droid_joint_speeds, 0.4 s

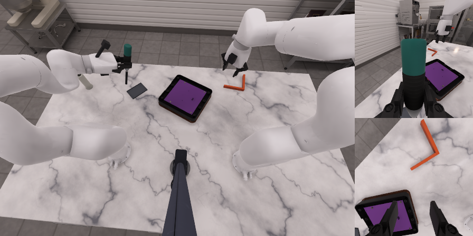R joints 12 -2 1 124 0 58 53, 499 -231 201, 0 0 -100, -65 -76 0, 60. L joints 5 -26 -32 154 68 63 -124, 440 304 263, 50 -80 -34, -84 -54 2, 34. Camera -98 5 787, 44 4 -90, 8 -100 0

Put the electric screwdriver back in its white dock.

[0.00, 0.00, 0.00, 0.00, 0.00, 0.00, 0.00, 0.33, -0.29, -0.11, -0.16, -0.04, -0.03, -0.21, 0.05, 1.00]
